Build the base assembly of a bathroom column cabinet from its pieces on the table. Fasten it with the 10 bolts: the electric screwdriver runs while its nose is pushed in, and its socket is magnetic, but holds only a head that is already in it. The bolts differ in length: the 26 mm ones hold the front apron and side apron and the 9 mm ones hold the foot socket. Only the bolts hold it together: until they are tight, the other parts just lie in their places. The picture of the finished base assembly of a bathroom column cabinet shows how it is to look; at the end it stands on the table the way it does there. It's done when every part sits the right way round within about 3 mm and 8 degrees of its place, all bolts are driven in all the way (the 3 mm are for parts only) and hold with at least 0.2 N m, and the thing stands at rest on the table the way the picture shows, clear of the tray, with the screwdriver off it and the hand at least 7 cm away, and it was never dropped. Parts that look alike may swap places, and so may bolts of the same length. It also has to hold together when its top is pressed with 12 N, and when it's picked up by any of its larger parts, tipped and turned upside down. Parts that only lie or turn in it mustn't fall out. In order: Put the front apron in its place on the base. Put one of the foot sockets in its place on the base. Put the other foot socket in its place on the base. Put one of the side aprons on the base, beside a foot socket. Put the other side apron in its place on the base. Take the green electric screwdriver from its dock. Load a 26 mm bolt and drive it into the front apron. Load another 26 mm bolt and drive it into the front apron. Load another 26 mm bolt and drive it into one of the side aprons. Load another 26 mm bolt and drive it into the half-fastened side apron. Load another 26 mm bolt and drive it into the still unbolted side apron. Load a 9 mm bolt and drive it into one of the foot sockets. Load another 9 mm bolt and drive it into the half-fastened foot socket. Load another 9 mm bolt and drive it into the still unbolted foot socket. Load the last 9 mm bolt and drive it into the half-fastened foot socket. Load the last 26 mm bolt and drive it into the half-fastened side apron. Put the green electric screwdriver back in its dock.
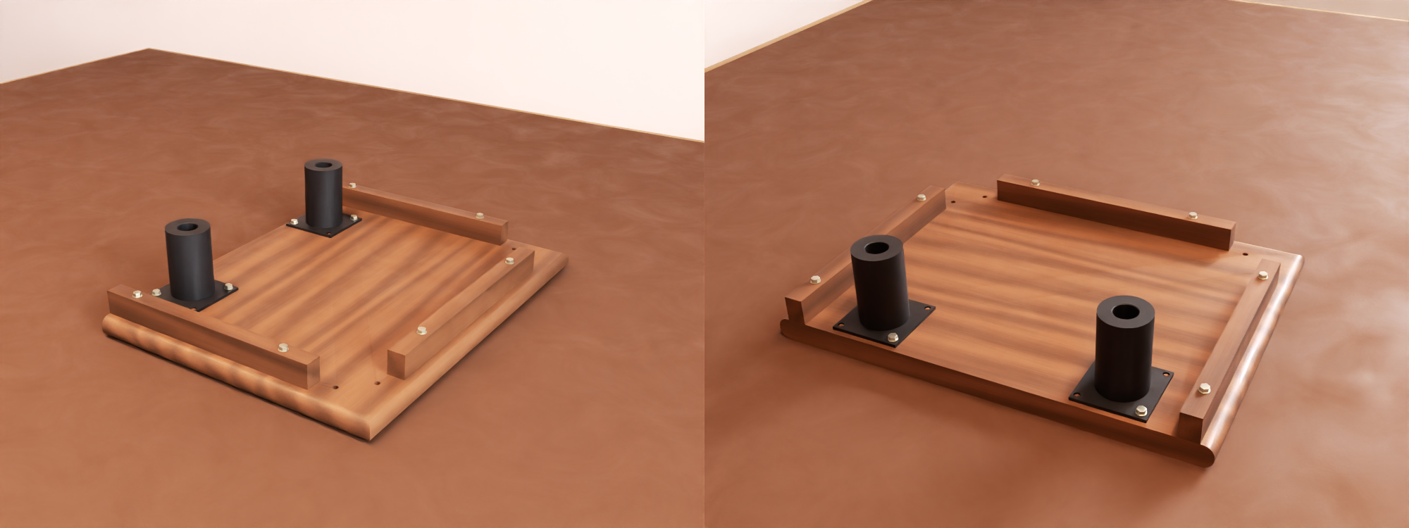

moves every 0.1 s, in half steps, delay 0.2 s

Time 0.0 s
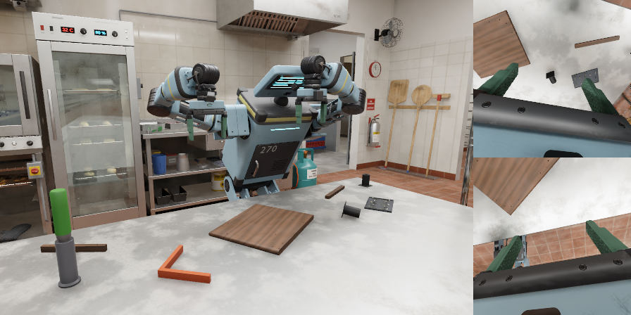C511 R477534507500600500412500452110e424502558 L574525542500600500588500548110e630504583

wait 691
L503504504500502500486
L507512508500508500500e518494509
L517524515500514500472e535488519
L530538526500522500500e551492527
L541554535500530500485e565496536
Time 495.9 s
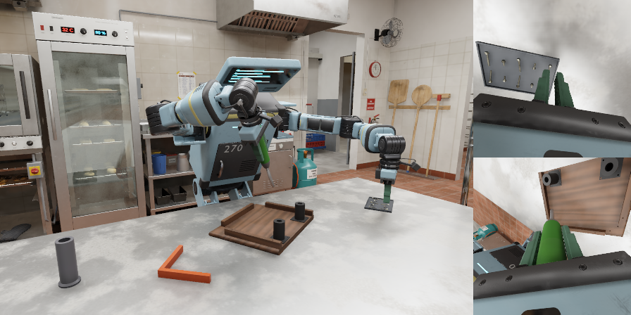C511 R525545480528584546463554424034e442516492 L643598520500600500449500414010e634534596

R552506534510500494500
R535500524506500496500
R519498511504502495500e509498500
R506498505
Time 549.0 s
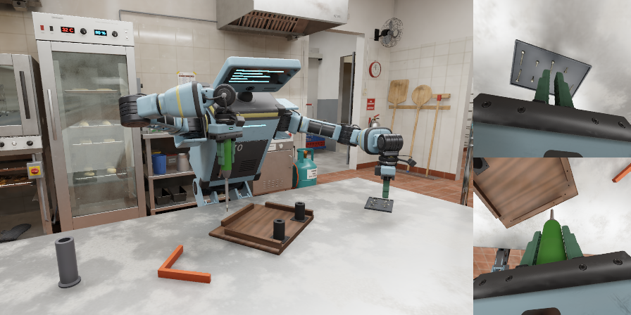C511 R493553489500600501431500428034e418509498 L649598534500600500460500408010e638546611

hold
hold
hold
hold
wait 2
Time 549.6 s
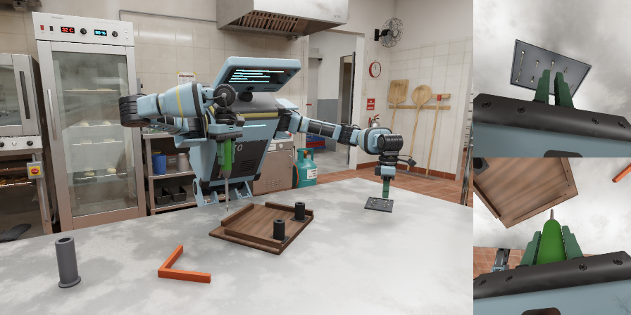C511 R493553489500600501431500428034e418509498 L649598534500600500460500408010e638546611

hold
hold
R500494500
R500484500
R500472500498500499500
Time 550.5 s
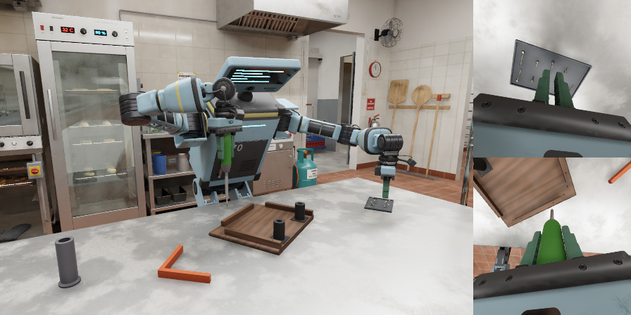C511 R493547488500600500431500428034e418508499 L649598534500600500460500408010e638546611

R501522489
R501528494498500499500
R499522497
R498510499
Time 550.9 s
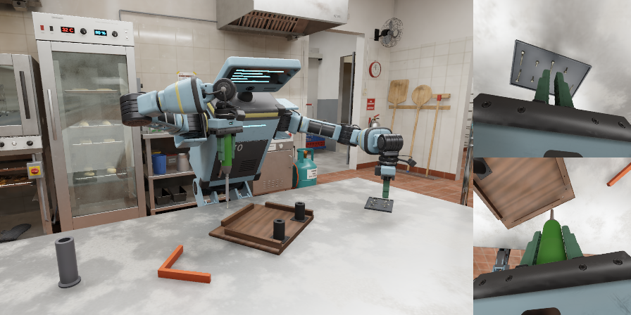C511 R493549486500600500431500428034e419508498 L649598534500600500460500408010e638546611

hold
hold
R502498501
hold
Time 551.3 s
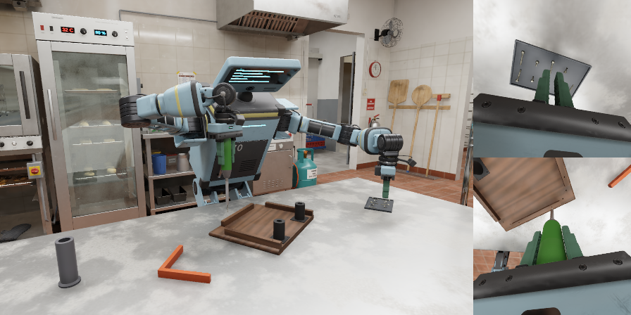C511 R493552486501600499431500428034e418510498 L649598534500600500460500408010e638546611

hold
hold
hold
hold
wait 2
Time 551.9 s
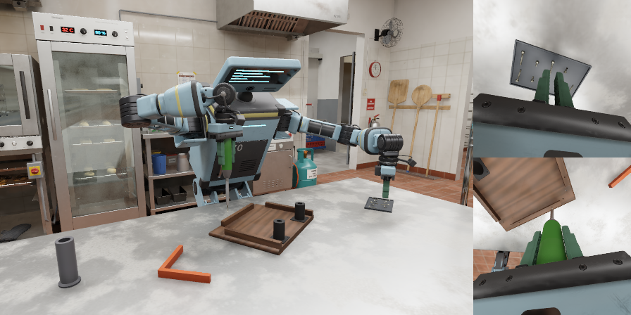C511 R494552486501600499431500428034e418510498 L649598534500600500460500408010e638546611

hold
hold
hold
hold
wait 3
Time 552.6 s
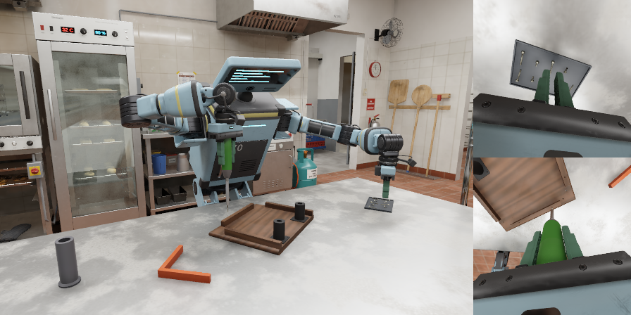C511 R494552486501600499431500428034e418510498 L649598534500600500460500408010e638546611

hold
hold
hold
hold
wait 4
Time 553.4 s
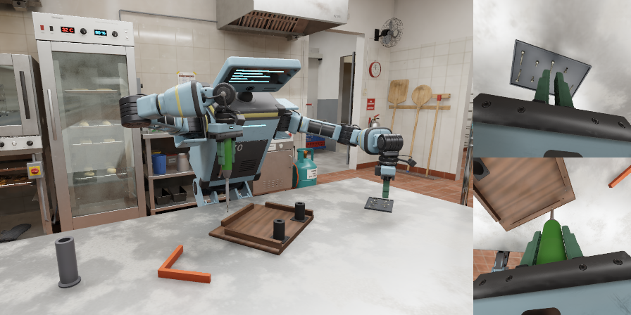C511 R494552486501600499431500428034e418510498 L649598534500600500460500408010e638546611

hold
hold
hold
hold
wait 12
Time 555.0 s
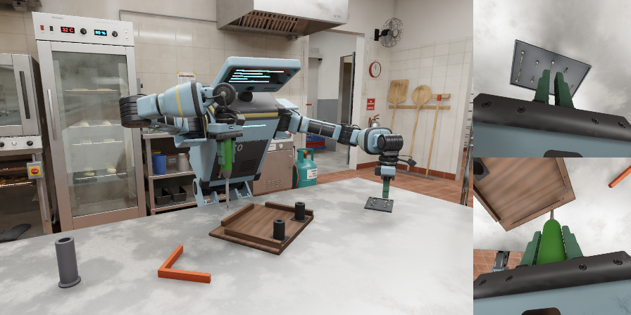C511 R494552486501600499431500428034e418510498 L649598534500600500460500408010e638546611

hold
hold
hold
hold
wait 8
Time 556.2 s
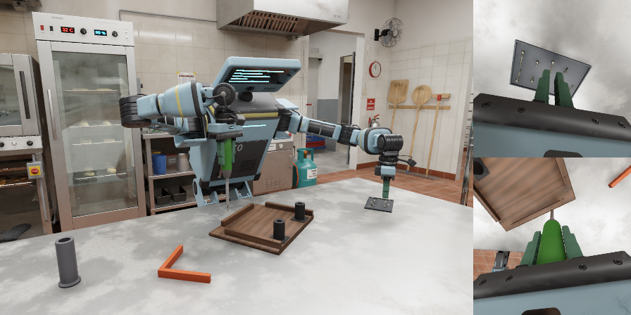C511 R494552486501600499431500428034e418510498 L649598534500600500460500408010e638546611

hold
hold
hold
hold
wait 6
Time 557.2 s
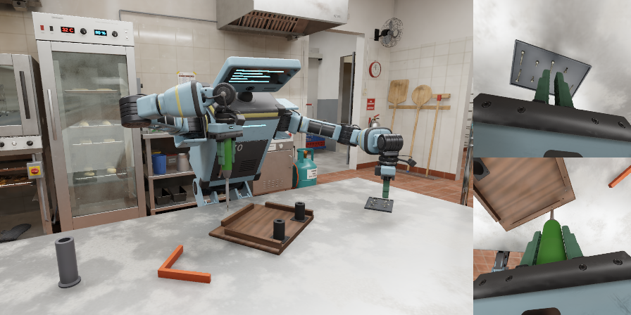C511 R494552486501600499431500428034e418510498 L649598534500600500460500408010e638546611

hold
hold
hold
hold
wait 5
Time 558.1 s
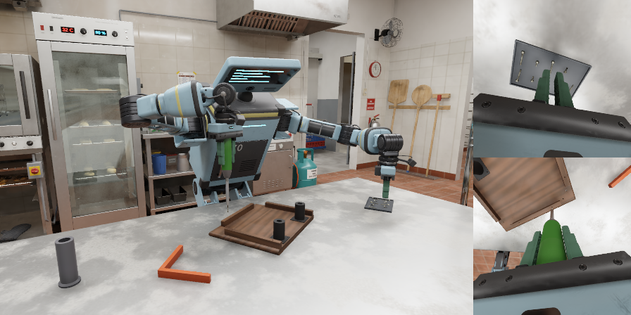C511 R494552486501600499431500428034e418510498 L649598534500600500460500408010e638546611

hold
hold
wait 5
R500500500
R500502500
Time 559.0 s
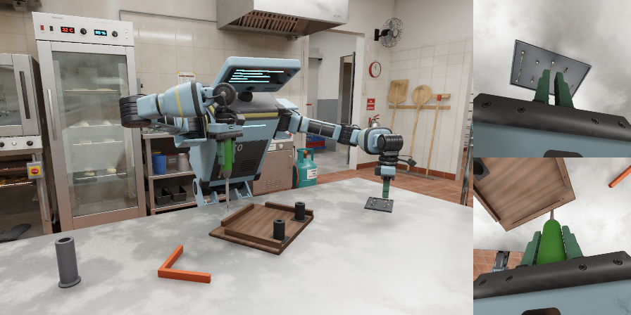C511 R494552486501600499431500428034e418510498 L649598534500600500460500408010e638546611

R500508500
R500510500
R500510500
R500510500
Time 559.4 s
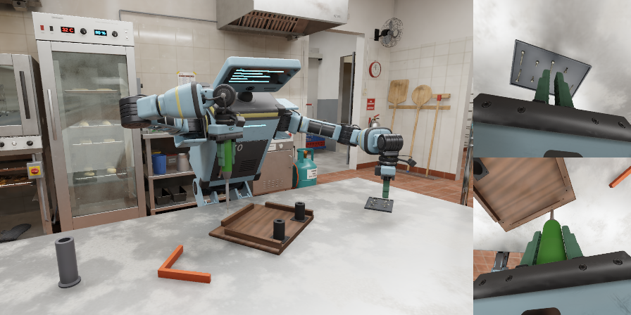C511 R494553486500600499431500428034e418510498 L649598534500600500460500408010e638546611

R500508500
R502504501
R502502501
hold
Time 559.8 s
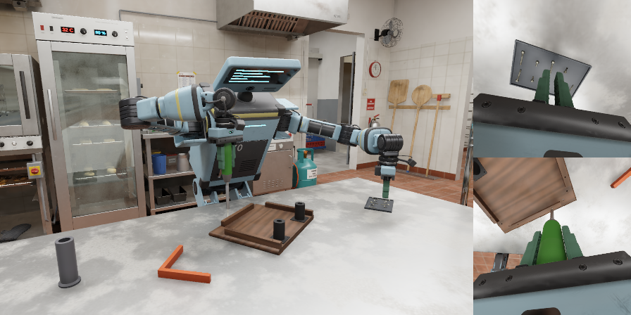C511 R494556485501600499431500428034e418511498 L649598534500600500460500408010e638546611

hold
hold
hold
hold
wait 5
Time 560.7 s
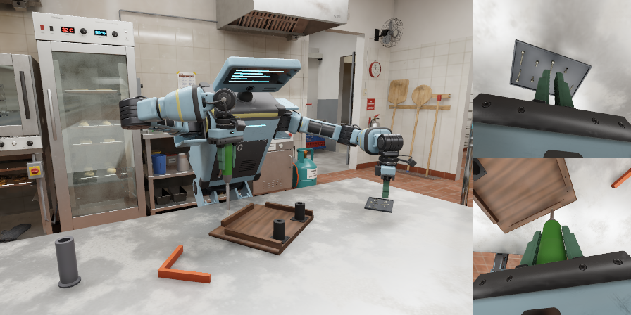C511 R494556485501600499431500428034e418512498 L649598534500600500460500408010e638546611

hold
hold
hold
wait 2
R500500500e499494502
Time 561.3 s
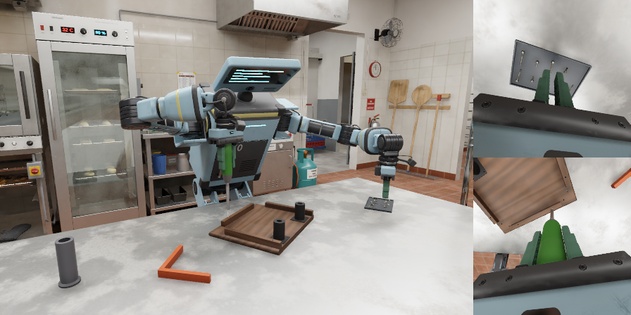C511 R494556485501600499431500428034e418512498 L649598534500600500460500408010e638546611

R497504501 Le502494501
R499506502
R500508500
R500510500
R500510500
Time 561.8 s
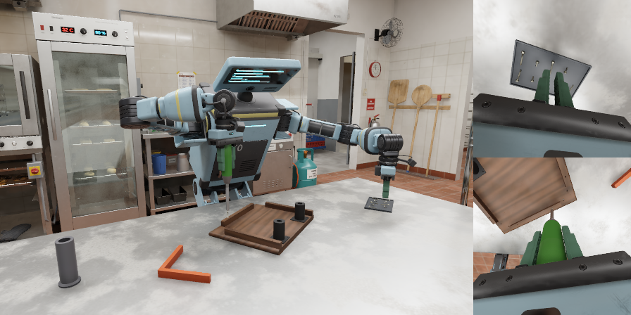C511 R494557486501600499431500428034e418511498 L649598534500600500460500408010e638545611

R499510502
R499508502
R500508500
R500508500
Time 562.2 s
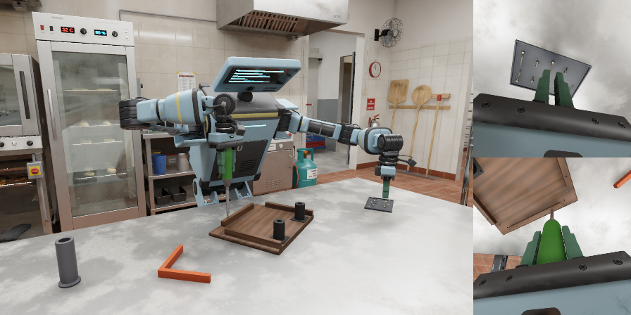C511 R494560486501600499431500428034e417512498 L649598534500600500460500408010e638545611

R500508500
R500508500
R500508500
R500498500
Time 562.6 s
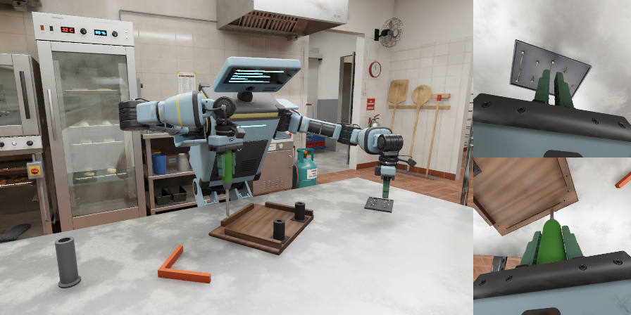C511 R494562486501600499431500428034e417513498 L649598534500600500460500408010e638545611

hold
hold
hold
hold
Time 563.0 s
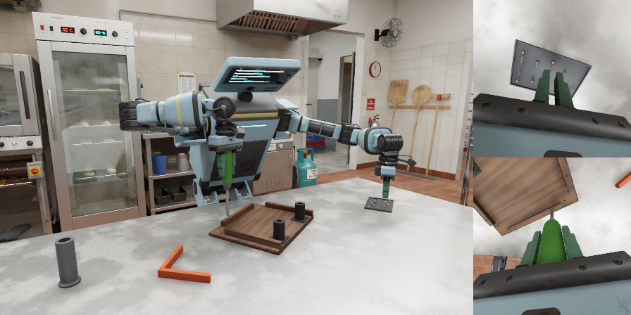C511 R494562486501600499431500428034e417513498 L649598534500600500460500408010e638545611

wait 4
R500502500
R500504500
R500508500
hold
hold
R500506500
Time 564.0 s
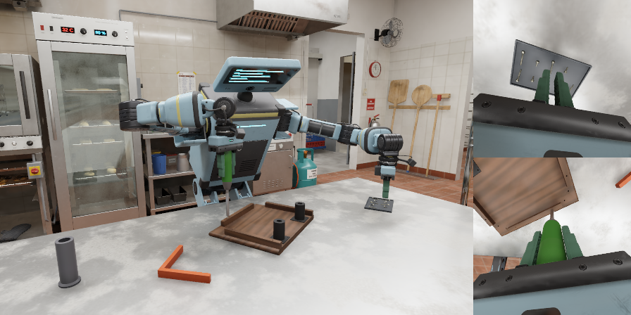C511 R493562486500600499431500428034e417514498 L649598534500600500460500408010e638545611

hold
hold
Re503528495
R500508500
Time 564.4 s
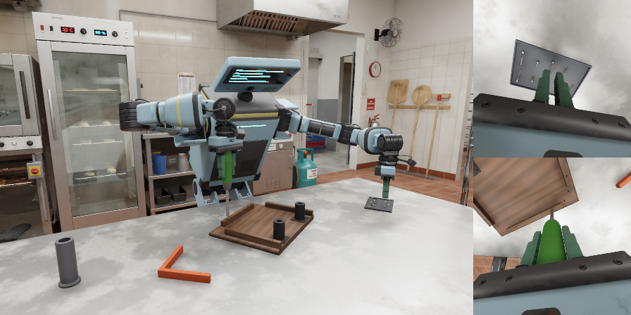C511 R493562486500600499431500428034e417514498 L649598534500600500460500408010e638545611

hold
hold
hold
R500508500
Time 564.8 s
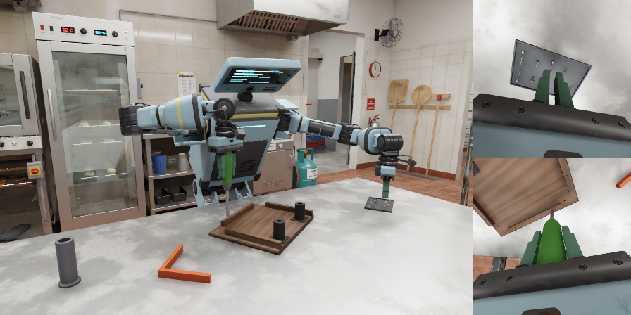C511 R493562486500600499431500428034e418517497 L649598534500600500460500408010e638545611

hold
R500508500
hold
hold
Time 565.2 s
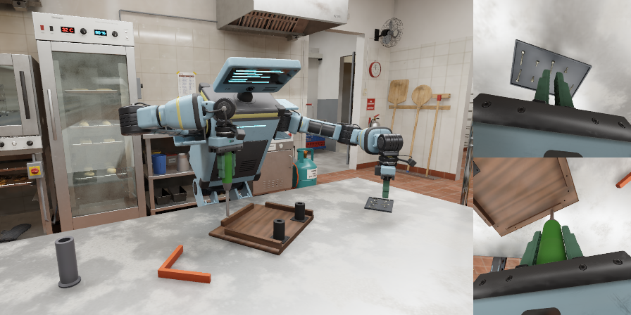C511 R493563486500600499431500428034e418517497 L649598534500600500460500408010e638545611

R498508499
hold
R500508500
hold
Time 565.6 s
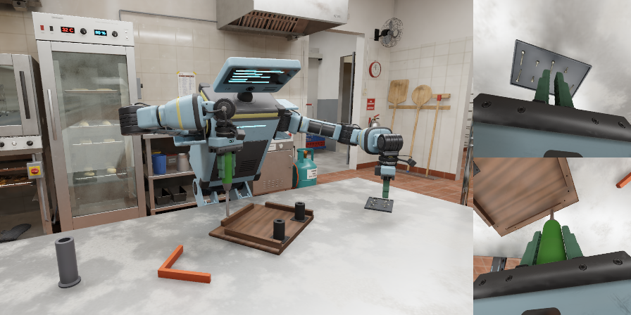C511 R493563486501600499431500428034e417517497 L649598534500600500460500408010e638545611

hold
hold
R500508500
hold
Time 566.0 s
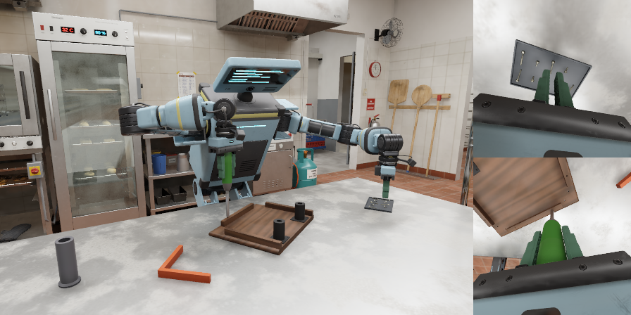C511 R493563486500600499431500428034e418517497 L649598534500600500460500408010e638545611

hold
hold
R500508500
hold
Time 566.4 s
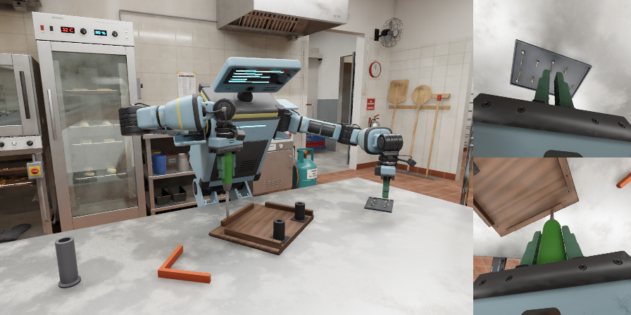C511 R493563486500600499431500428034e418517497 L649598534500600500460500408010e638545611

hold
R500508500
hold
hold
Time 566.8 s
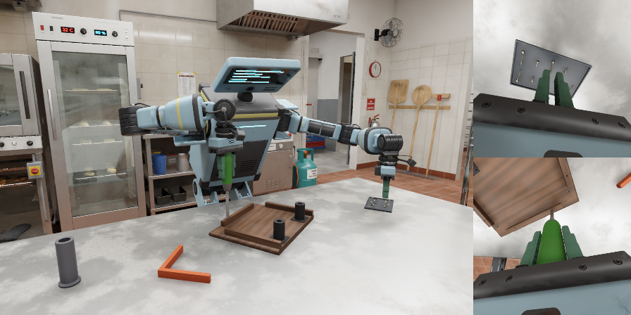C511 R493563486500600499431500428034e418517497 L649598534500600500460500408010e638545611

hold
R500508500
hold
hold
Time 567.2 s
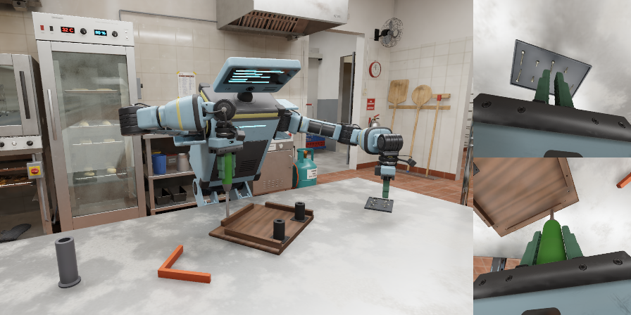C511 R493563486500600499431500428034e418517497 L649598534500600500460500408010e638545611

R501508498
hold
R500508500
hold
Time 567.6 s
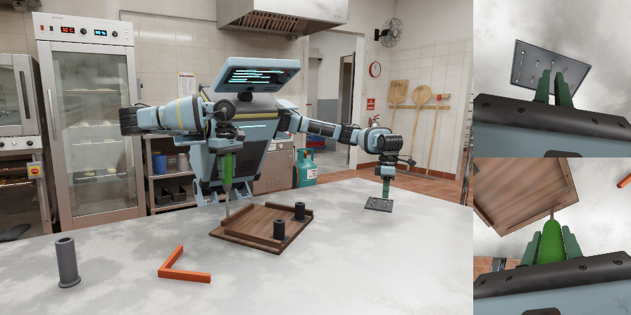C511 R494564486500600499431500428034e418518497 L649598534500600500460500408010e638545611

hold
R498508499
hold
hold
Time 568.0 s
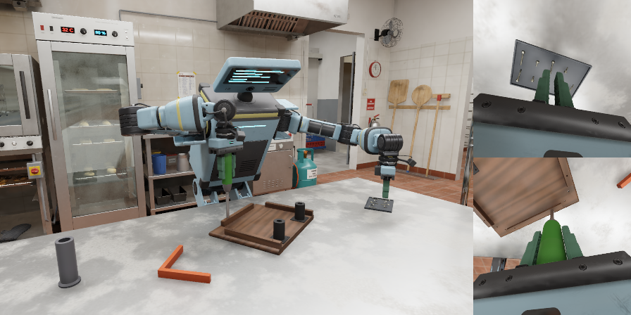C511 R494564486500600499431500428034e418518497 L649598534500600500460500408010e638545611

R500508500
hold
hold
hold
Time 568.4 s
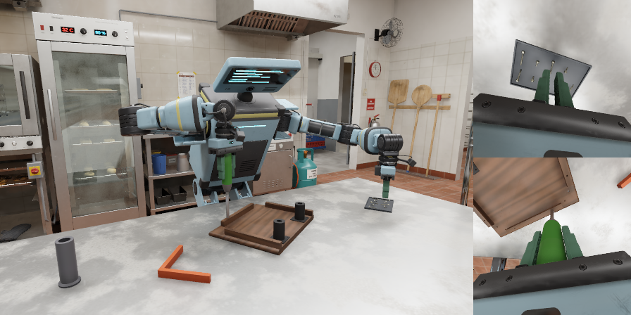C511 R493564486501600499431500428034e417518497 L649598534500600500460500408010e638545611

hold
hold
R500508500
hold
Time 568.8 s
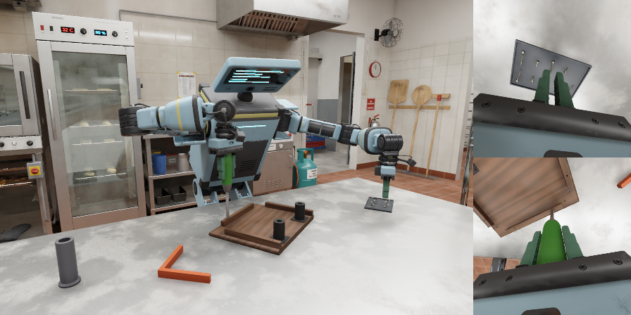C511 R493564486501600499431500428034e417518497 L649598534500600500460500408010e638545611

hold
hold
R500510500
R500508500
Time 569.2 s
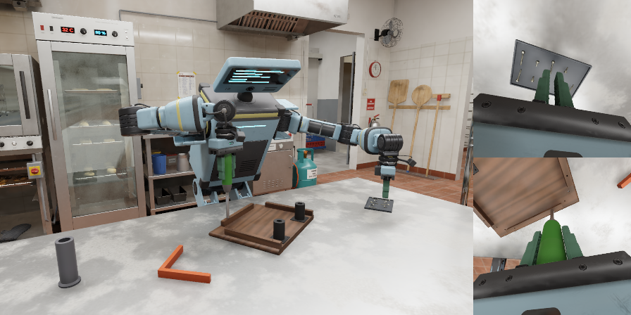C511 R494564486500600499431500427033e418518497 L649598534500600500460500408010e638545611

hold
hold
hold
hold
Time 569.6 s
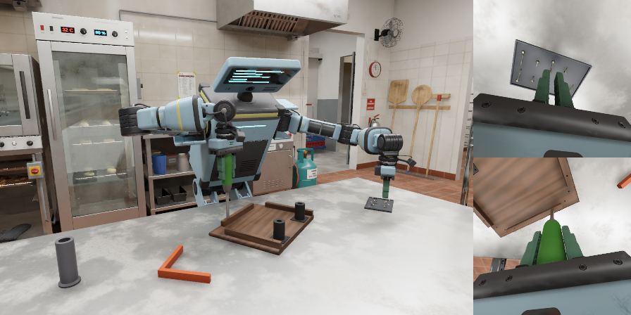C511 R494564486500600499431499428034e418518497 L649598534500600500460500408010e638545611

hold
R500508500
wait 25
L500502500
L500506500
L500512500500498500500
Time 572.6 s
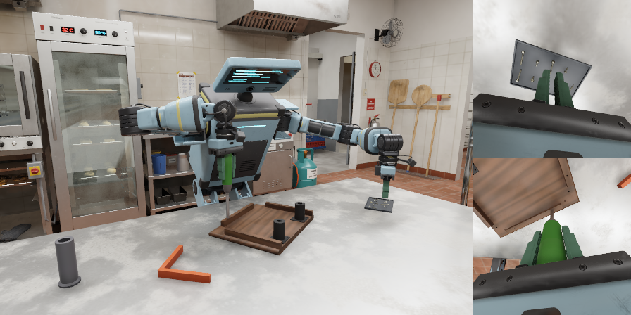C511 R494564486500600499431499428034e418518497 L649598534500600500460500408010e638545611

L500518500
L500522500500498500500
L500522500
L500518500
